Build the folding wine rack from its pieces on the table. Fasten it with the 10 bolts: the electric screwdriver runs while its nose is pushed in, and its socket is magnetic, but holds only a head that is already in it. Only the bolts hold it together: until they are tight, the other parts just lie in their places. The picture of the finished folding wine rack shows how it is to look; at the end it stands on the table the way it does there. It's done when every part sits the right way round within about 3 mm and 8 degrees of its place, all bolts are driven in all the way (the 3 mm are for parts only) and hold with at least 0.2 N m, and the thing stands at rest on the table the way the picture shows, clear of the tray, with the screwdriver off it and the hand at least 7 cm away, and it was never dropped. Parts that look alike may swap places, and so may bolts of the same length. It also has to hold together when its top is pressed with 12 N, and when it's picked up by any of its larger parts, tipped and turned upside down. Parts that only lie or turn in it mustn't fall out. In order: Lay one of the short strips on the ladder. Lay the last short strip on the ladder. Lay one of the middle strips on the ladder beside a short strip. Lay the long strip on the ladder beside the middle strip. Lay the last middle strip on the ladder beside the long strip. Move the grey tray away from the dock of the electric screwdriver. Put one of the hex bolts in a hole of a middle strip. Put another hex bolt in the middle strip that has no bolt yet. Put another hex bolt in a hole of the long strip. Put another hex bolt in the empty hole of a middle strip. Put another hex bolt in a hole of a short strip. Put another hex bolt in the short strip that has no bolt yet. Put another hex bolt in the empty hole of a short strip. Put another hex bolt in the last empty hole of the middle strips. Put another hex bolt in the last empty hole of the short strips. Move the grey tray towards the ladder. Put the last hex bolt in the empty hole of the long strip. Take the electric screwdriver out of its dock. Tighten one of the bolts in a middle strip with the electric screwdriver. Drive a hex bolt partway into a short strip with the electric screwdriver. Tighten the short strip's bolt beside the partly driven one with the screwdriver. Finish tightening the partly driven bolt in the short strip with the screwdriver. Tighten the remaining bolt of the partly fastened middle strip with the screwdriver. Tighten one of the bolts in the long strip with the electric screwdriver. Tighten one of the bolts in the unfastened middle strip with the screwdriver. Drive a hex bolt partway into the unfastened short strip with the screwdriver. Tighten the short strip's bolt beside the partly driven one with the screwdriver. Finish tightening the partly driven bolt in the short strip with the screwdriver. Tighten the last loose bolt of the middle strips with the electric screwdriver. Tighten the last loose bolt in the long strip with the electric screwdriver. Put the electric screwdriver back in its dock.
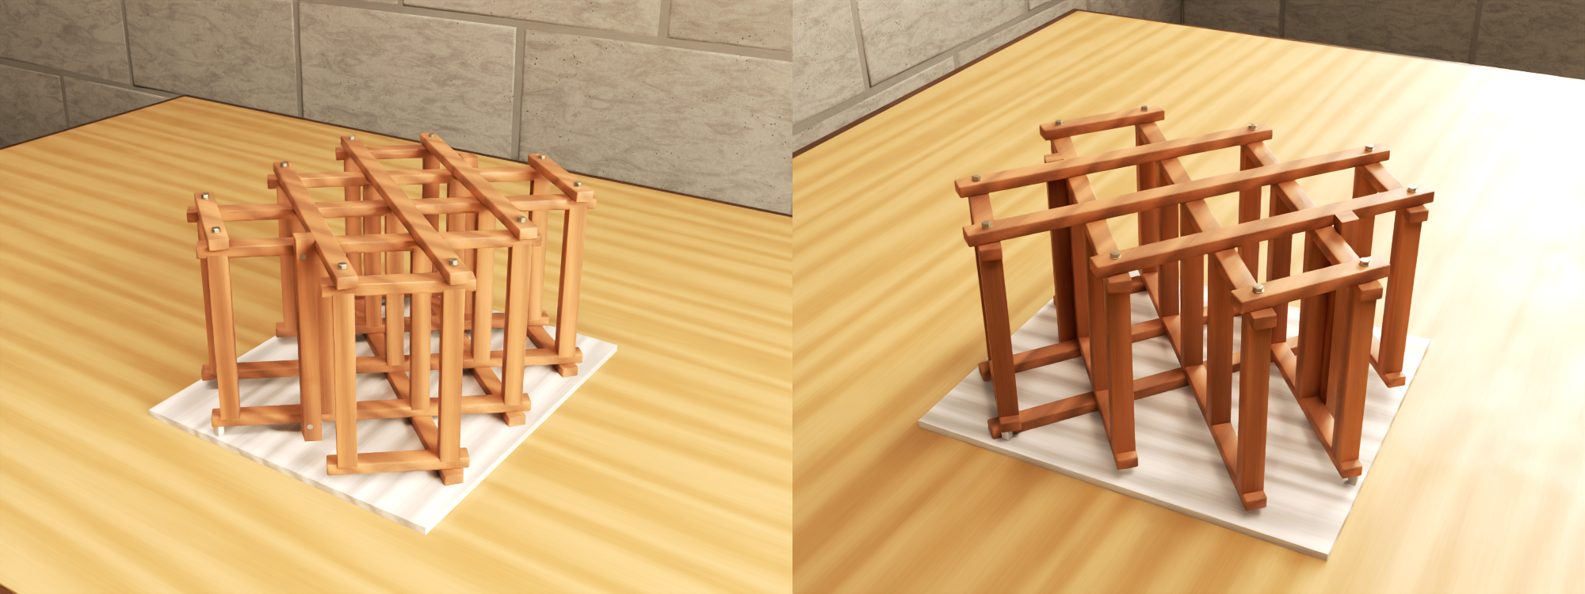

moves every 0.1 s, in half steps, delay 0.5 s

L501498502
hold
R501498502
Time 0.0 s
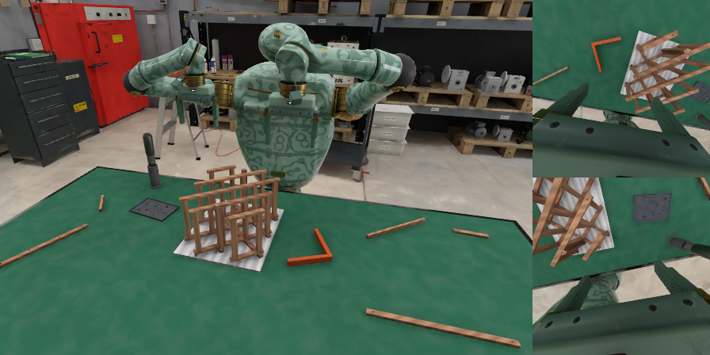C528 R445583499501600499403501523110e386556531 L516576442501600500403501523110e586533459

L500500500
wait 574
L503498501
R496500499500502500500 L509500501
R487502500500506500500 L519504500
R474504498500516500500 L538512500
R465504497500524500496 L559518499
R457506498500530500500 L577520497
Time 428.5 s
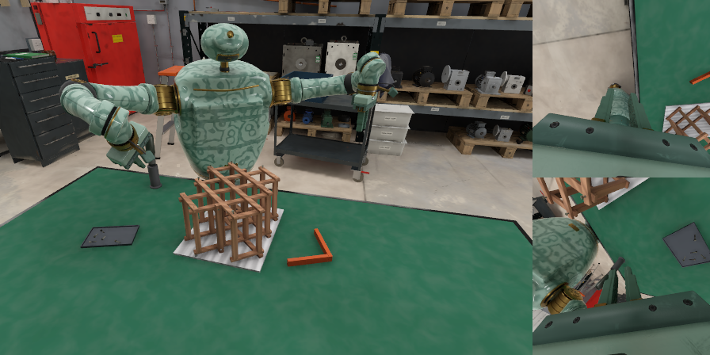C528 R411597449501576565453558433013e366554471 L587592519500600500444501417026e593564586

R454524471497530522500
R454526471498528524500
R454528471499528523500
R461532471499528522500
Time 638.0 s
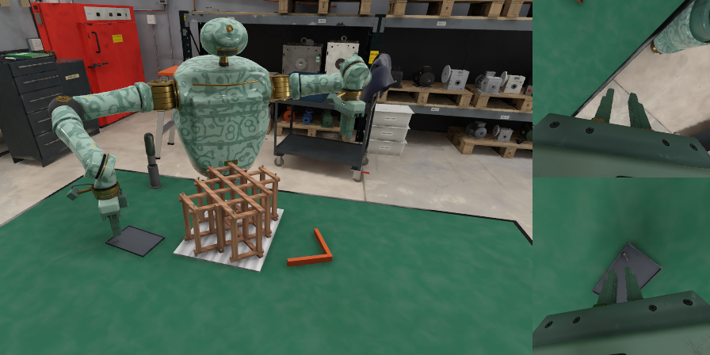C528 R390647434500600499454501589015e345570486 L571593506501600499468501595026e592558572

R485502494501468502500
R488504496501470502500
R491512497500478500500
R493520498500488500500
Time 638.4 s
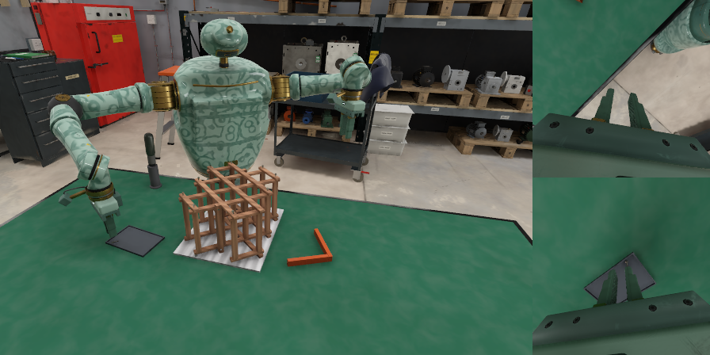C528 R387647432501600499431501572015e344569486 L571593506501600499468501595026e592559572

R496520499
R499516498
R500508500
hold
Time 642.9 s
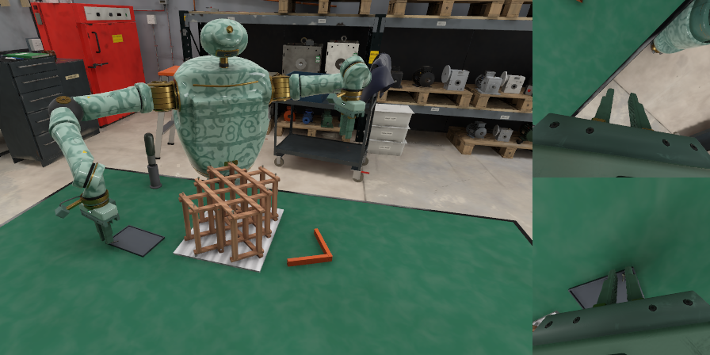C528 R383652431500600499414500552019e345570486 L571593506501600499468501595026e592559572

R505508515500488500500
R504510513499488498500
R506512511499490498500
R504512507500494500500
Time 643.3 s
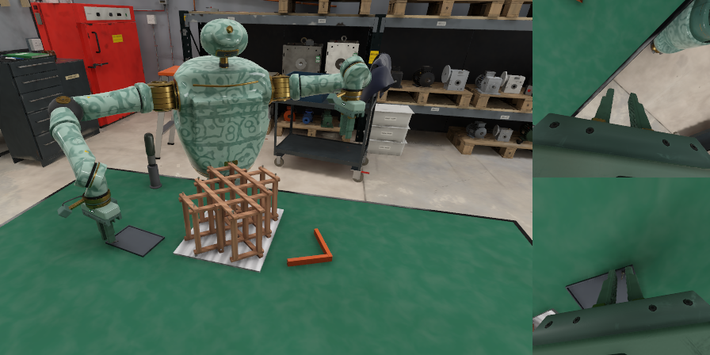C528 R384652432500600500413500549016e344570486 L571593506501600499468501595026e592559572

R501510504
R500508500
R500506500
R500504500
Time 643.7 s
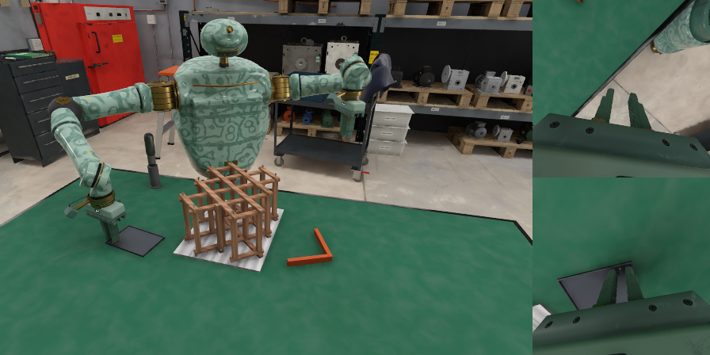C528 R385654435501600499409501542016e343571487 L571593506501600499468501595026e592559572

R498504501
hold
R498502501500500500493
hold
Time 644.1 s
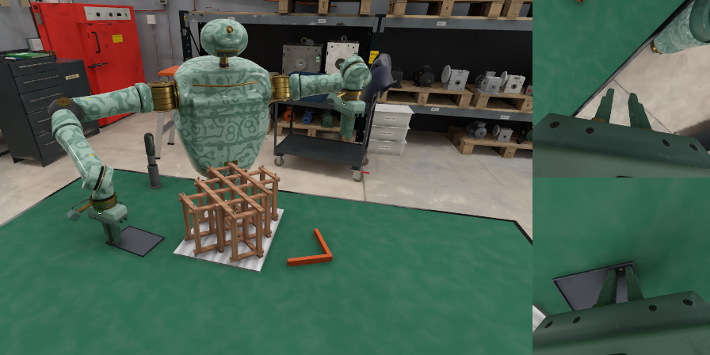C528 R386657436501600499408501540016e344571487 L571593506501600499468501595026e592559572

hold
R501502502
R501502504
R505502509
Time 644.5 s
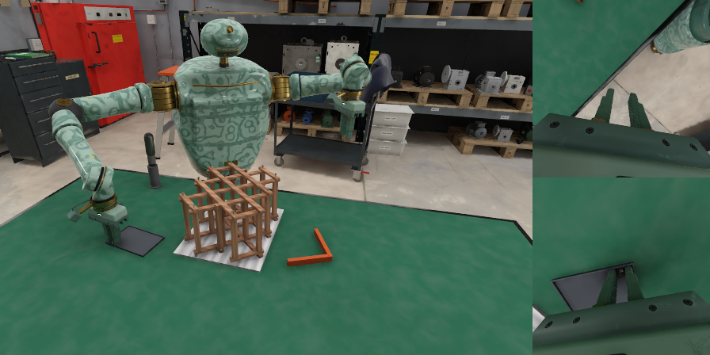C528 R386657436501600499408501540015e344571487 L571593506501600499468501595026e592559572

R508502512
R509502514
R510504511
R510502509
R509502508
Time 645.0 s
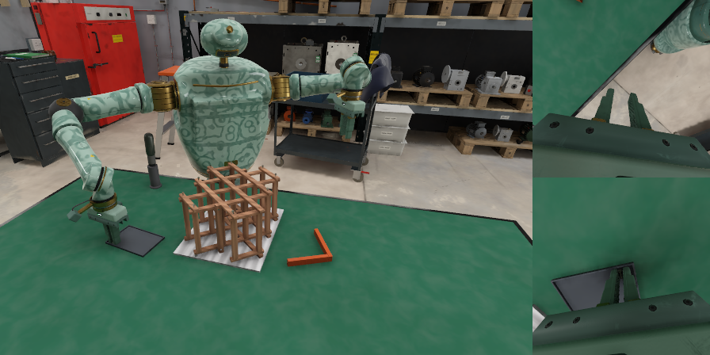C528 R386657436501600499408501540008e344572487 L571593506501600499468501595026e592559572

R506502504
R504502505500498500508
hold
hold
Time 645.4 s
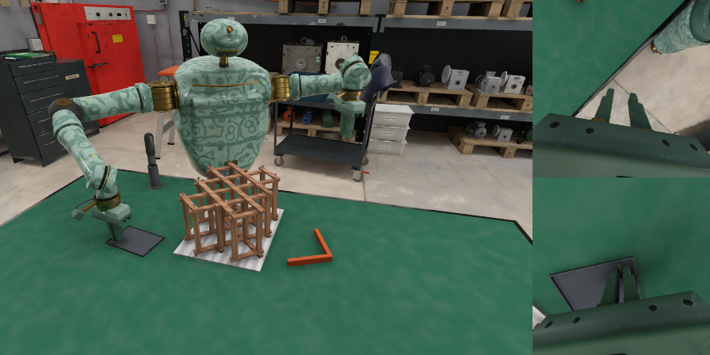C528 R387657438500600499408501540007e344572487 L571593506501600499468501595026e592559572

hold
hold
R502498499
R502492499
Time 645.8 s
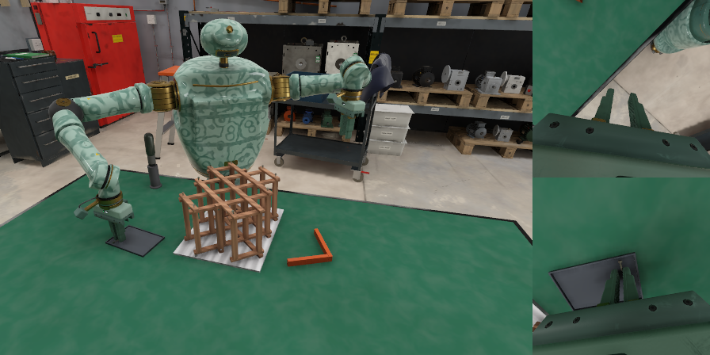C528 R388657439500600499408501539016e344572487 L571593506501600499468501595026e592559572

R497480492
R492472484
R491474480
R492482477
R494492483
R496496489
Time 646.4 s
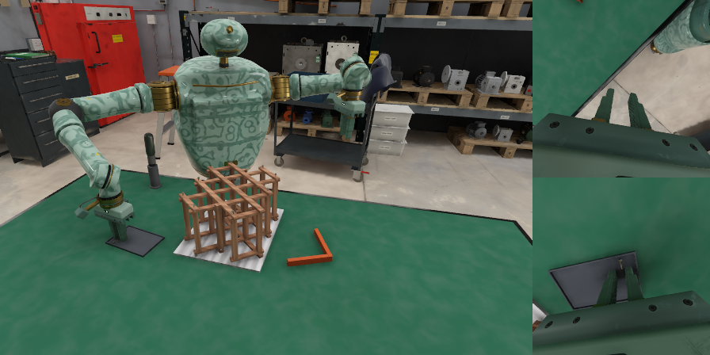C528 R389657439500600499408501539016e344571487 L571593506501600499468501595026e592559572

R497498497
hold
hold
R500500500
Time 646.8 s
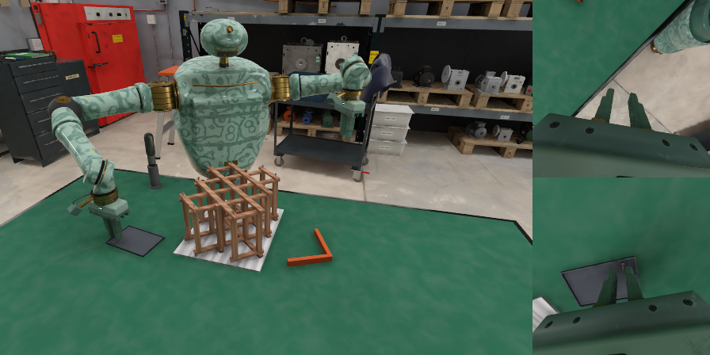C528 R387652435500600499408501539016e344570487 L571593506501600499468501595026e592559572

hold
hold
hold
hold
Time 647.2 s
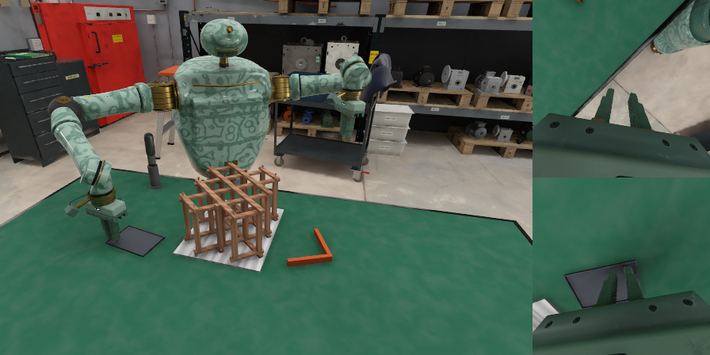C528 R387651434500600499408501539016e344570486 L571593506501600499468501595026e592559572

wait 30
R501496502
R501488502
R498480501500504500500
R489482493500512500500
R481492487500518500500
R484506489500518500500
R489516493500512500494
R496518495500506500500
R499514498
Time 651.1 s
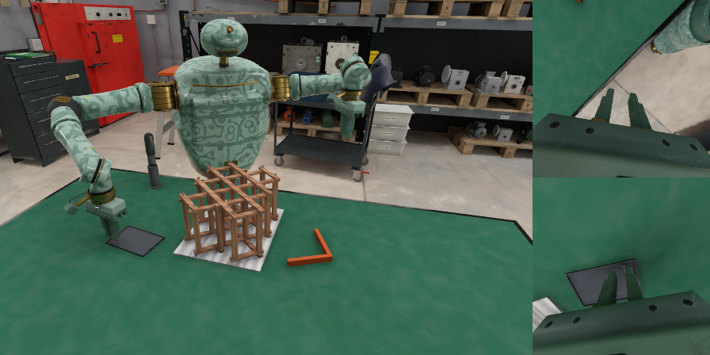C528 R387649434500600499408501540016e344570487 L571593506501600499468501595026e592559572

R500508500
hold
hold
hold
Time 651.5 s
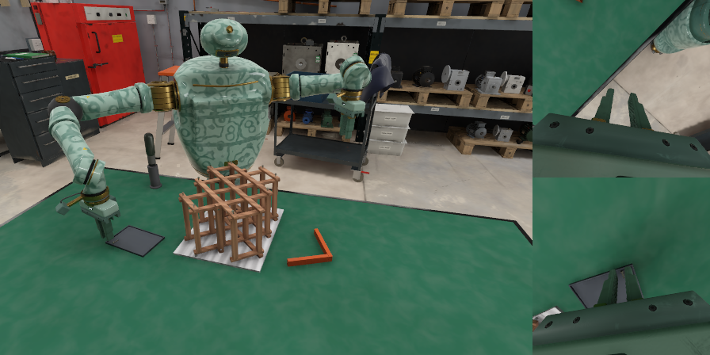C528 R383651431500600499414501551010e344570486 L571593506501600499468501595026e592559572

hold
hold
hold
hold
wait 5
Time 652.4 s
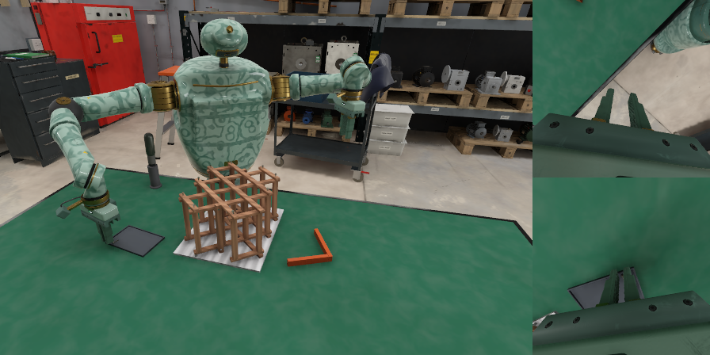C528 R383652431500600499414501551010e344571486 L571593506501600499468501595026e592559572

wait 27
R501500504
R504500507e500492500
R506500511
R510500516
R510504516
R508506512
R506508511
R504510511
R503510508
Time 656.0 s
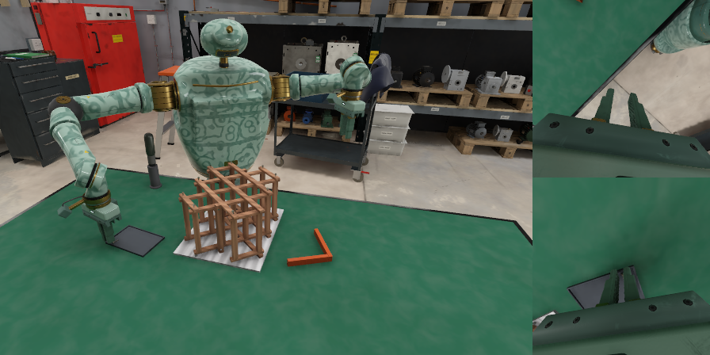C528 R384652432500600499414501551010e344570486 L571593506501600499468501595026e592559572

R501510504
R500508500
R500506500
R499504503
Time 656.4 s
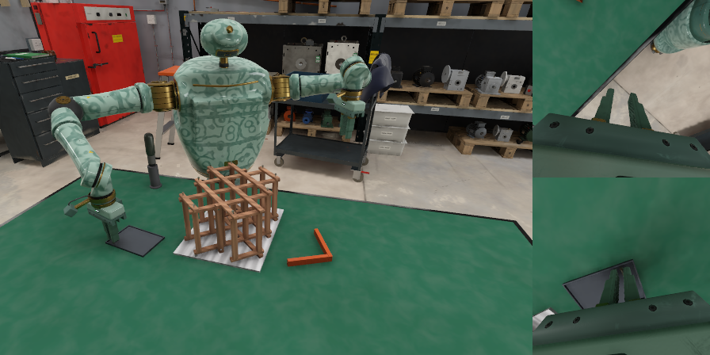C528 R386654435500600499414501551010e344570487 L571593506501600499468501595026e592559572

R499504503
hold
hold
R501500502500500500497
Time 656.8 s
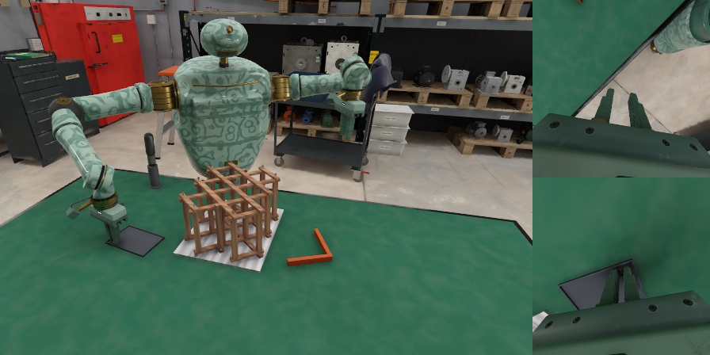C528 R386656436500600499414501551010e344571486 L571593506501600499468501595026e592559572

hold
R501500502500500500497
hold
R503500501
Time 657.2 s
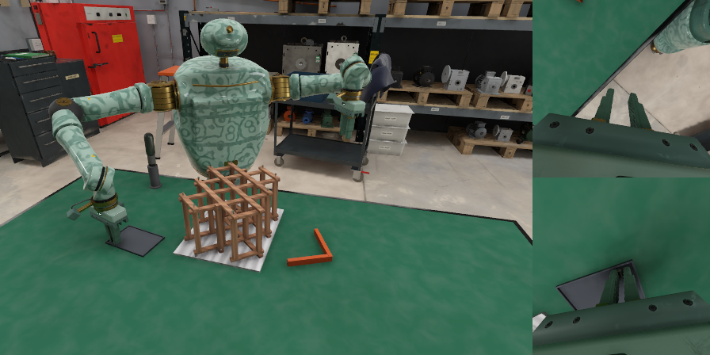C528 R386657436500600499414501551010e344571486 L571593506501600499468501595026e592559572

R503500503
R504500507
R505500509
R507500508
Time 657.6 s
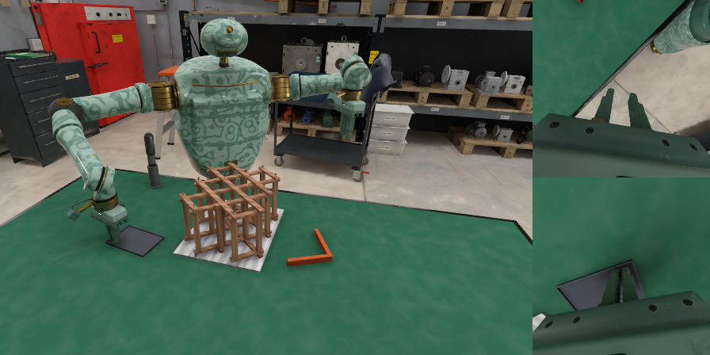C528 R386657436500600499414501551006e344571486 L571593506501600499468501595026e592559572

R506500506
R504500507
hold
R501498504500500500504
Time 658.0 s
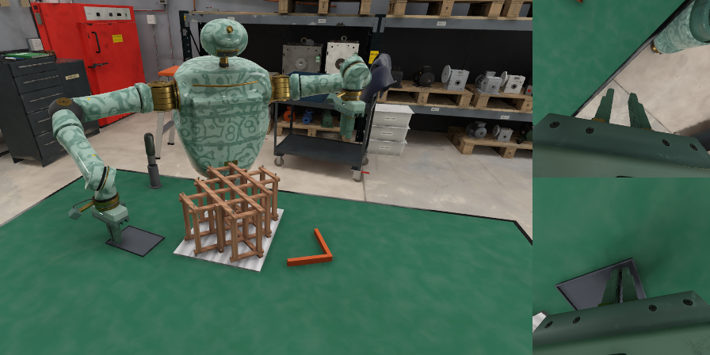C528 R387657437500600499414501551006e344571486 L571593506501600499468501595026e592559572

hold
hold
R499494498
R499488498
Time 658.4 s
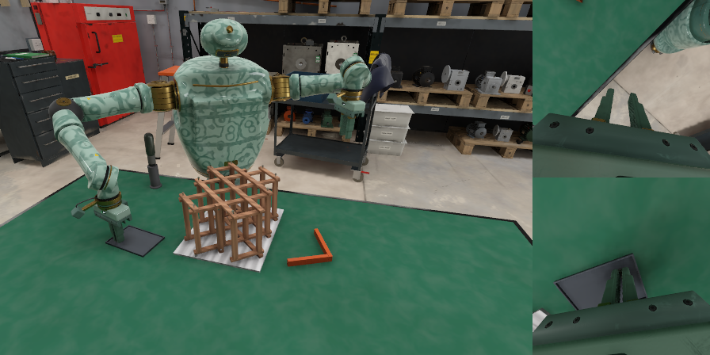C528 R388657438500600499414501551006e344571487 L571593506501600499468501595026e592559572

R497480492
R491474486
R488476483
R487484481
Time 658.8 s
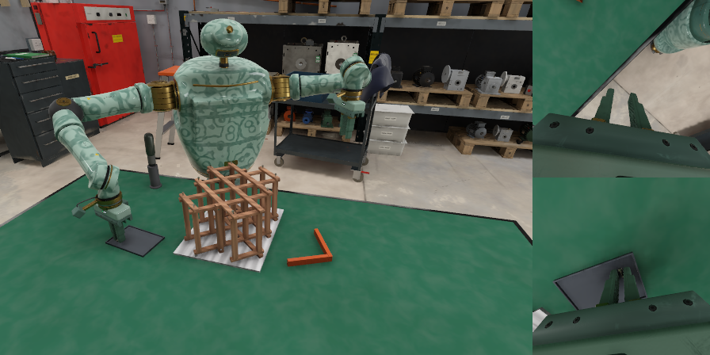C528 R388657438500600499414501551010e344571487 L571593506501600499468501595026e592559572

R490492484
R495498491
R496498495
hold
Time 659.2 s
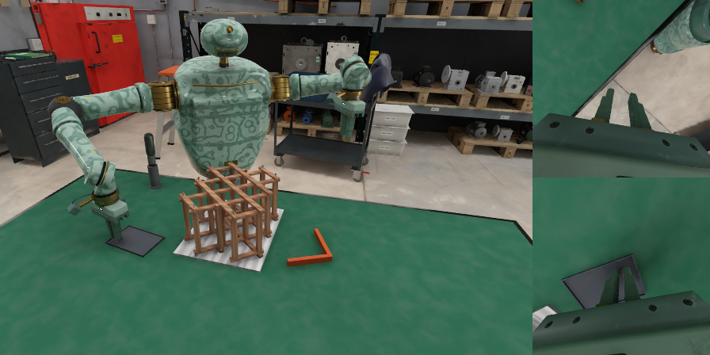C528 R387652435500600499414501551010e344570487 L571593506501600499468501595026e592559572

hold
hold
hold
hold
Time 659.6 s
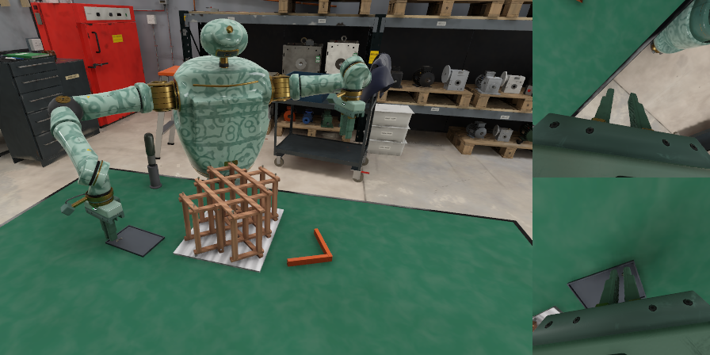C528 R385651433500600499414501551010e344570487 L571593506501600499468501595026e592559572

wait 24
R501496502
R499486503
R498468501
R499442498
R501422497
R502406499
R503396501
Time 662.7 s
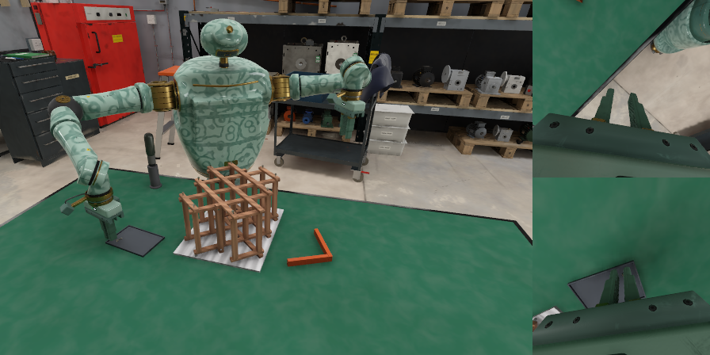C528 R385651433500600499414501551010e344570487 L571593506501600499468501595026e592559572

R502394499
R502392499
R501394502
R501396504e506466498
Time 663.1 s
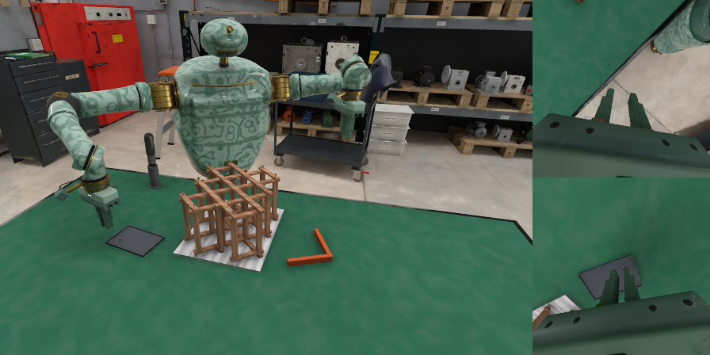C528 R385637433500600499414501551010e342567489 L571593506501600499468501595026e592559572

R501406502
R500420500
R497440499
R497454499
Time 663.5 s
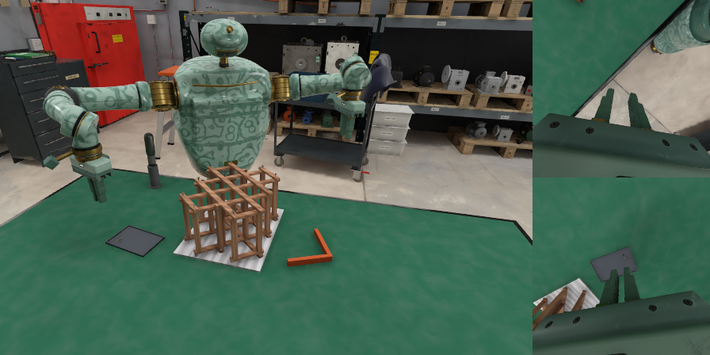C528 R386612433501600499414501551010e341562490 L571593506501600499468501595026e592559572

R496470501
R499482503
hold
R500498500
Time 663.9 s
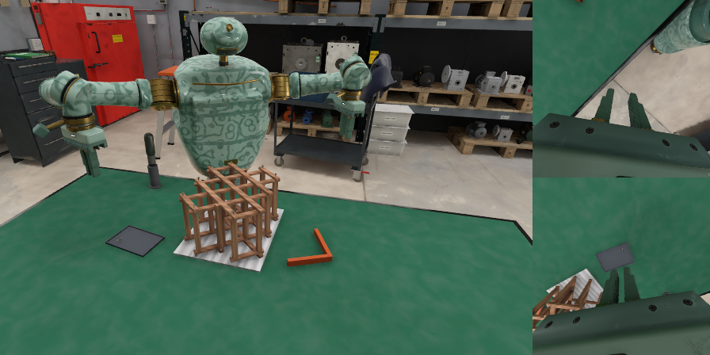C528 R386594433501600499414501551010e343555489 L571593506500600500468501595026e592558572

hold
hold
hold
hold
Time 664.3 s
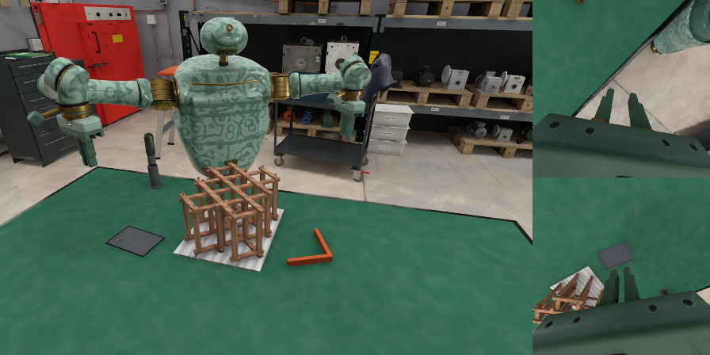C528 R385590433500600499414501551010e344554489 L571593506501600499468501595026e592558572

R501498502500504500500
R505498503500512500500
R509500503500518500500
R512500504500526500500
R516500505500534500500
R519500506498542501500
R521502506498548501500
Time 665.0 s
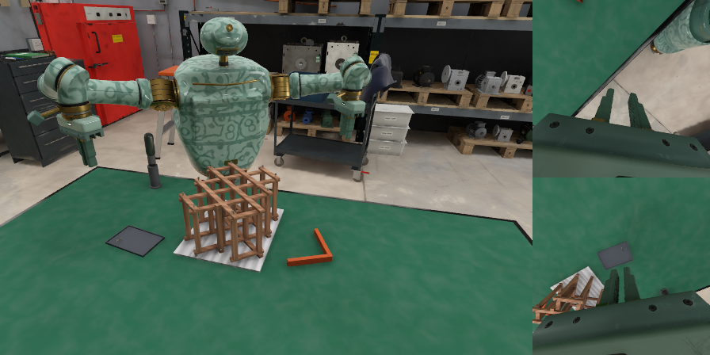C528 R385590433500600499415501553010e344554489 L571593506501600499468501595026e592558572

R525500506498554501500
R528502509500558500500
R531502511500562500500
R531502511499566498500
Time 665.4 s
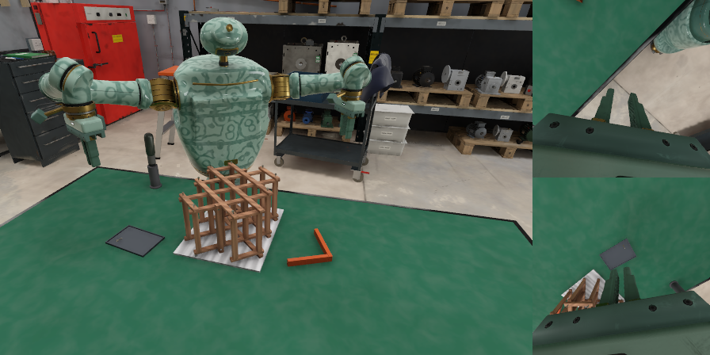C528 R388590433500600499426500568010e345554488 L571593506501600499468501595026e592558572

R529502511497568499500
R530504513498570501500e508498491
R532504514500570500500
R532504514499570498500
